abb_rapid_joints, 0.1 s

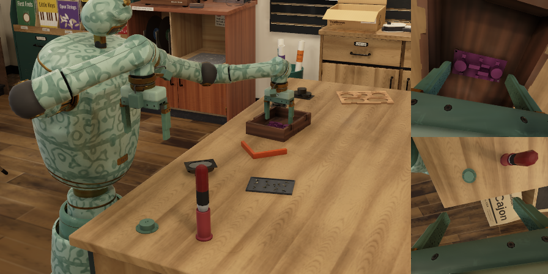R joints 130 56 -92 106 -118 132 -86, 469 -281 313, 1 0 -100, 100 0 1, 110. L joints 46 61 -14 63 99 -121 -73, 479 618 46, 0 0 -100, -99 13 0, 95. Torso joints 230. Base. Camera 1284 -1417 855, -45 81 -38, 88 48 -3
T_ROB_R: MoveAbsJ [130.1,55.7,-92.5,105.9,-117.9,132.0,-86.0], vmax, fine, tool0;
T_ROB_R: g_MoveTo 110.0;
T_ROB_L: MoveAbsJ [46.3,60.6,-13.7,63.2,99.3,-121.2,-72.8], vmax, fine, tool0;
T_ROB_L: g_MoveTo 95.0;
Set_torso [229.7];
Set_base [0.0,0.0,0.0];

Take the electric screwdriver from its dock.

T_ROB_R: MoveAbsJ [130.9,55.4,-92.8,105.3,-118.0,132.8,-86.8], vmax, fine, tool0;
T_ROB_L: MoveAbsJ [48.8,62.1,-14.5,64.3,103.0,-125.5,-69.5], vmax, fine, tool0;
Set_base [0.0,-0.1,0.0];
